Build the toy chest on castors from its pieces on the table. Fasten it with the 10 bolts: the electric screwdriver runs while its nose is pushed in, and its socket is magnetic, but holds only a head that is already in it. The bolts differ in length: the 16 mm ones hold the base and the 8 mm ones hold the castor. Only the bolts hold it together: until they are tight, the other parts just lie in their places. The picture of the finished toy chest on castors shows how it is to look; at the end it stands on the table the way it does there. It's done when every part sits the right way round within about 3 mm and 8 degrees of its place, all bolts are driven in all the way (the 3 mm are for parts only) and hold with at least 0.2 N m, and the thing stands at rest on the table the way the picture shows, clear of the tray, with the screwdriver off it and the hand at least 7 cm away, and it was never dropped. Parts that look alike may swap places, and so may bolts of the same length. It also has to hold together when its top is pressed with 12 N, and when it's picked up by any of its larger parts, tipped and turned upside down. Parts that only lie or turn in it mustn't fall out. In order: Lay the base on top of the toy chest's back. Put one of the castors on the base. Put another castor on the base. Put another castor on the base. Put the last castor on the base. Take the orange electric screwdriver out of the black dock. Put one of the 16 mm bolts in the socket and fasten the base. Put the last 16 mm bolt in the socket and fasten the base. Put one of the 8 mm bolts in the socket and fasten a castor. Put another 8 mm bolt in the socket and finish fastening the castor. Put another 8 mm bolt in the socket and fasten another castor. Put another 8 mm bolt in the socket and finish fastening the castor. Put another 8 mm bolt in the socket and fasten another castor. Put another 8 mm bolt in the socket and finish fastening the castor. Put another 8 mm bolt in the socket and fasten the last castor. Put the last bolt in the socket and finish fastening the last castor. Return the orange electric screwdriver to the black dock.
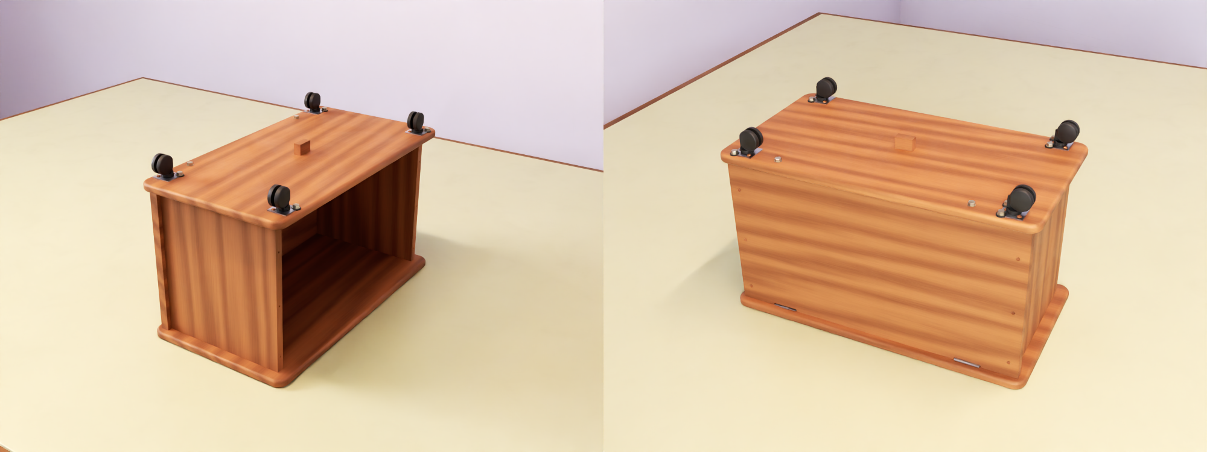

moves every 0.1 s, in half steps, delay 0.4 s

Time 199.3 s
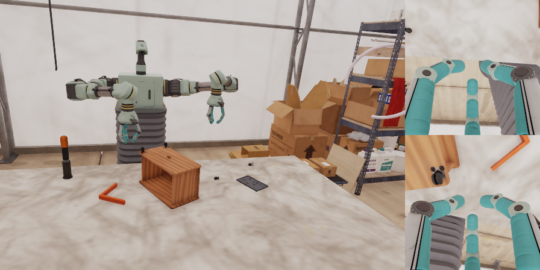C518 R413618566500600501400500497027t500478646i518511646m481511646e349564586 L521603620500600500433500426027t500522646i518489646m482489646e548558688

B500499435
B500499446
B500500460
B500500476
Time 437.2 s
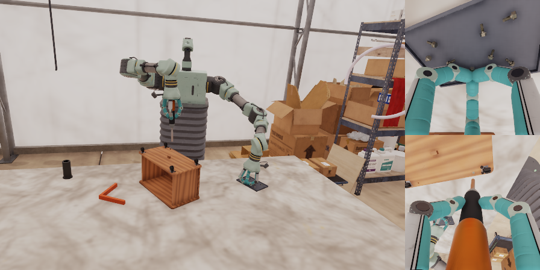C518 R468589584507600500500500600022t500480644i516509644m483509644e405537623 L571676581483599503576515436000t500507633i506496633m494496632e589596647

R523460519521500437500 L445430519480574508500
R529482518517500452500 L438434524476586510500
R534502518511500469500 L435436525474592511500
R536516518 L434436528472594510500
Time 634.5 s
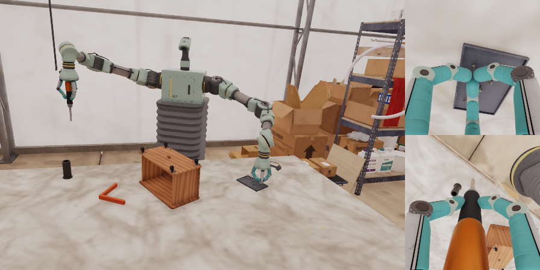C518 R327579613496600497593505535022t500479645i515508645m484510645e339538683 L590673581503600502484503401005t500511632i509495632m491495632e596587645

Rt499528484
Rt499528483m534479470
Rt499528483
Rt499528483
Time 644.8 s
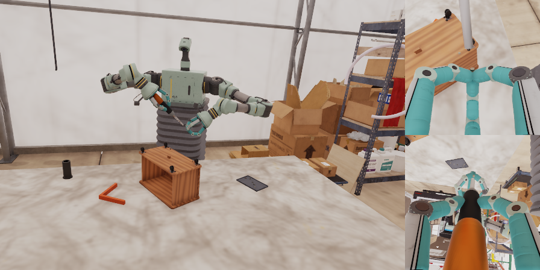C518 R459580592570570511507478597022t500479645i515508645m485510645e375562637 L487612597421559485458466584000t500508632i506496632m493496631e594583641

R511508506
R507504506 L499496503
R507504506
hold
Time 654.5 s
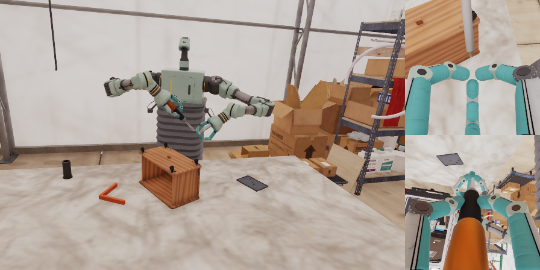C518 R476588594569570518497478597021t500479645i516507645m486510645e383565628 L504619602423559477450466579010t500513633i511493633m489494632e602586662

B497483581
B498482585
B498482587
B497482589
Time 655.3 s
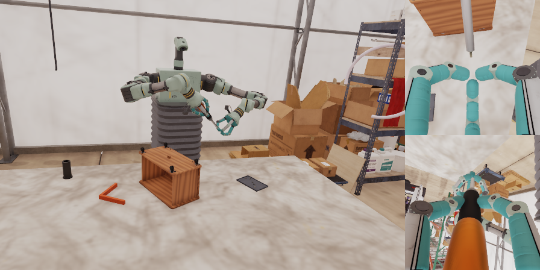C518 R513588607556570544458478588021t500479645i516507645m486510645e415565601 L536619625439559448422466553010t500513633i511493633m489494632e602586719

B497482586
B497483584
B498483579
B498484575
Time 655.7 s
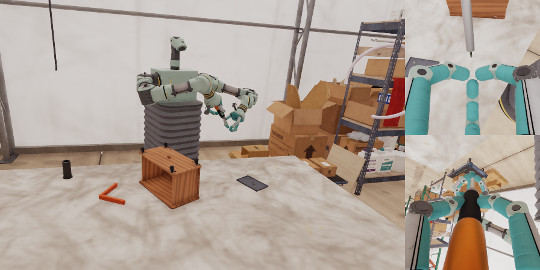C518 R532588622543570557438478575021t500479645i516507645m486510645e439565591 L550619645453559434412466532010t500513633i511493633m489494632e590586753

B498486569
B498487563
B498489556
B498490549
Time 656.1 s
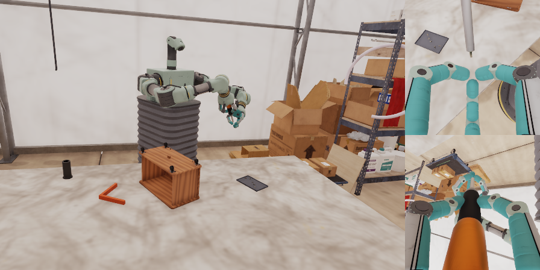C518 R546588640528570565422478558021t500479645i516507645m486510645e463565588 L558619667470559425407466510010t500513633i511493633m489494632e572586781

B498492541
B498493533
B499495525
B499496516
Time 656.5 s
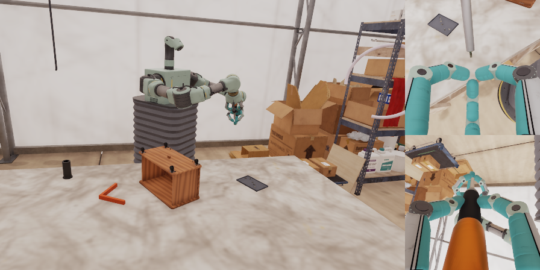C518 R554588655516570569413478544021t500479645i516507645m486510645e481565590 L561619684484559421406466493010t500513633i511493633m489494632e555586799

B500498508
hold
hold
hold
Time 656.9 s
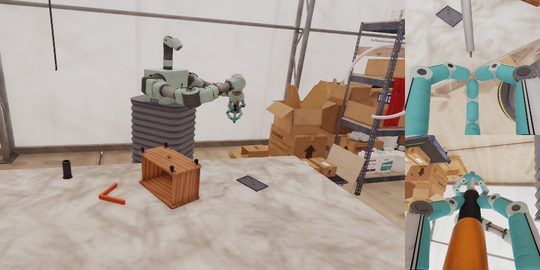C518 R557588665510570570409478535021t500479645i516507645m486510645e491565592 L561619694492559420407466484010t500513633i511493633m489494632e543586807

hold
hold
hold
hold
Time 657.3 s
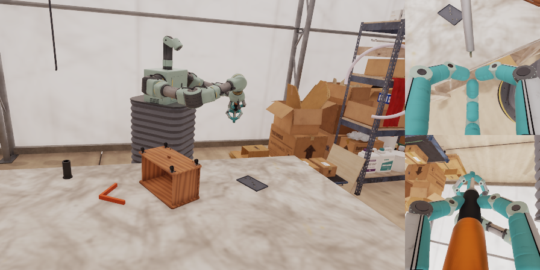C518 R558588666509570571408478533021t500479645i516507645m486510645e492565592 L561619695493559420408466483010t500513633i511493633m489494632e542586808

hold
hold
hold
hold
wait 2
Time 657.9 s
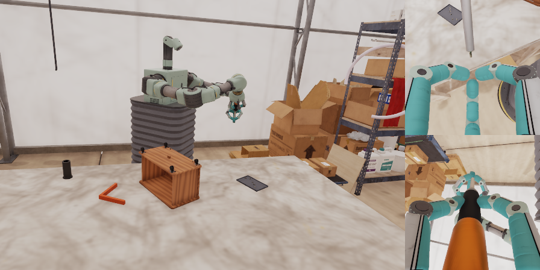C518 R558588666509570570408478534021t500479645i516507645m486510645e492565592 L561619695493559420408466483010t500513633i511493633m489494632e542586808

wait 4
R496494495
R494490490
R487486473498500501500
R476482454494502502500
R463480427490502502500
R447482403486504504500
R434486384484504504500
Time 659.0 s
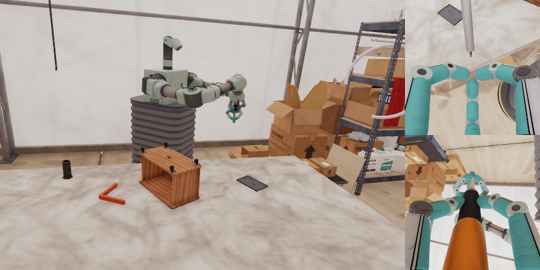C518 R558588666509570570408478533021t500479645i516507645m486510645e492565592 L561619695493559420408466483010t500513633i511493633m489494632e542586808

R428490374483504505500
R425492371481504506500
R424496369481504506500
R423498372478504505500m532477470
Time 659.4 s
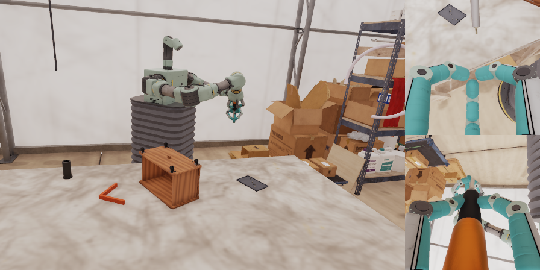C518 R554586657509573568409478535021t500479645i516507645m486510645e487562588 L561619695493559420408466483010t500513633i511493633m489494632e542586808

R425500371478504505500
R425500373478504505500
R423498372479504507500
R423496372481504506500
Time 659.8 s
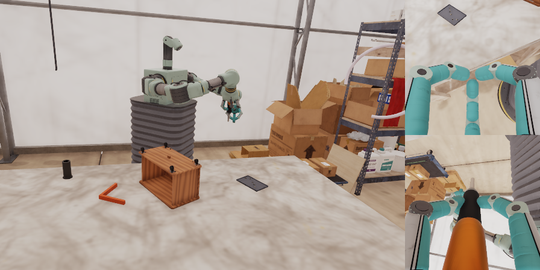C518 R543585638508579560410479539021t500479645i516507645m486510645e475558578 L561619695493559420408466483010t500513633i511493633m489494632e542586808

R422494370481504506500
R424492369480504504500
R424492369478506505500
R424492369478506505500
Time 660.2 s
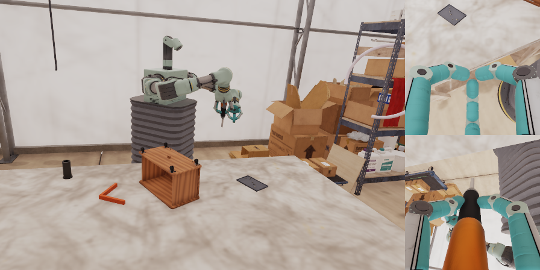C518 R533586618507586551412482544021t500479645i515507644m485510645e462554572 L561619695493559420408466483010t500513633i511493633m489494632e542586808

R422492370478506505500
R422494370478506505500
R419494369478506505500m533477470
R420494371478506505500
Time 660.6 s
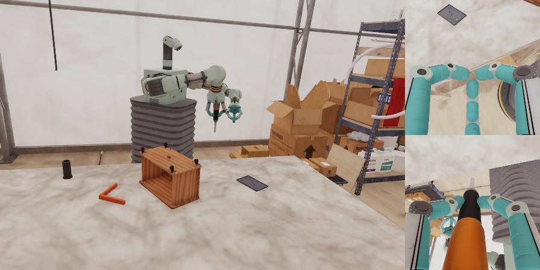C518 R522586598507590542413484547021t500479645i515507644m485510645e449550568 L561619694493559420408466483010t500513633i511493633m489494632e542586808

R421494373478506505500
R425494373478504505500
R427494372478506505500
R429496371478506505500
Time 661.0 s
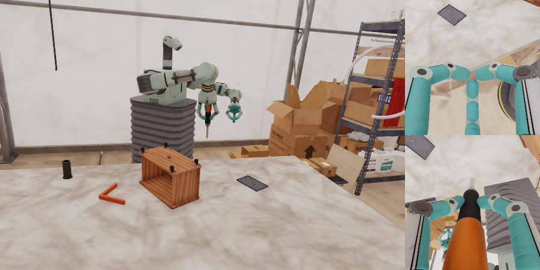C518 R511585577506595532415488552021t500479645i515507644m485510645e439547566 L561619694493559420408466483010t500513633i511493633m489494632e542586808

R429498371479506502500
R428498374477506503500
R426498375477504503500
R428498380477504503500
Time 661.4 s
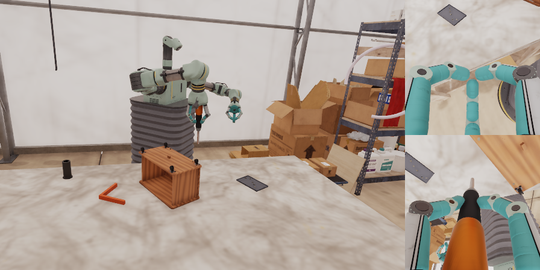C518 R500585557505597522417492555021t500479645i515507644m485510645e431545566 L561619694493559420408466483010t500513633i511493633m489494632e542586808

R432506390482504503500i467482471
R444512408484504502500
R458522431487504501500
R471524456
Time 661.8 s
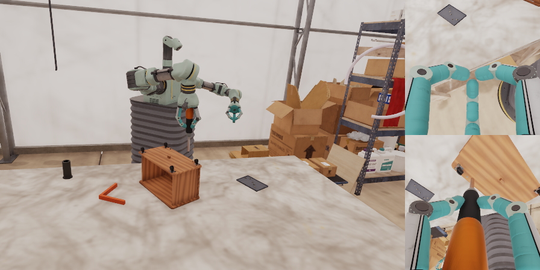C518 R489586537504599511419497559021t500479645i515507644m485510645e428544566 L561619694493559420408466483010t500513633i511493633m489494632e542586808

R483524479
R491516493
R496508502498500501500
hold
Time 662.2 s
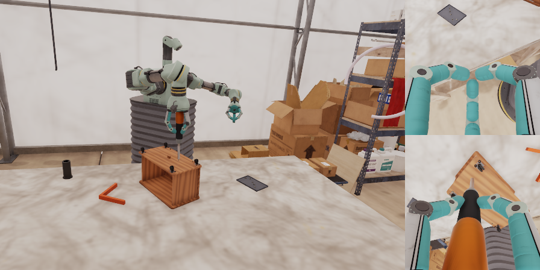C518 R481588521503600503420501560021t500479645i515507644m486510645e427544566 L561619694493559420408466483010t500513633i511493633m489494632e542586808

hold
hold
hold
hold
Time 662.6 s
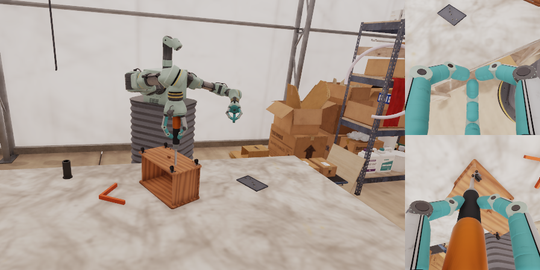C518 R478592518503600501421502561021t500479645i515507644m485510645e426546566 L561619694493559420408466483010t500513633i511493633m489494632e542586808

hold
hold
Ri467482472
hold
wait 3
